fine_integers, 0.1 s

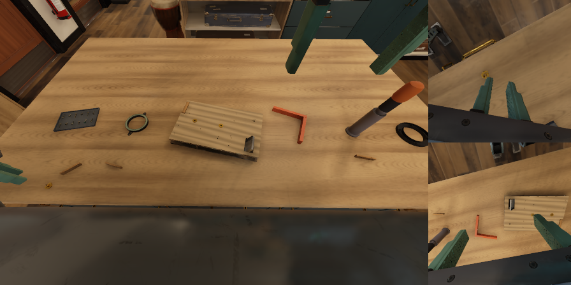R 399 -164 356, 0 0 -100, 0 100 0, 110. L 328 549 69, 0 0 -100, 64 76 0, 24. Base. Camera 201 1 473, 51 1 -86, 1 -100 0
39950,-16441,35595,-24,-31414,-35,11000,32810,54940,6928,10778,29500,66,2373,0,0,0

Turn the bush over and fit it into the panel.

39964,-16436,35591,-23,-31416,-38,11000,31567,52618,6328,7504,30502,67,2373,0,1,-1
